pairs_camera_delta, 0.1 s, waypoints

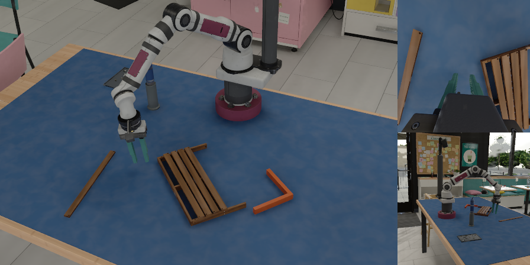R -186 83 1672, 14 78 61, 99 -10 -10, 27. Camera 1130, -6 -79 -61

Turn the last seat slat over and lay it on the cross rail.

position x=-63 y=-19 z=+44 rotation rx=+1.2 ry=+5.9 rz=+7.9
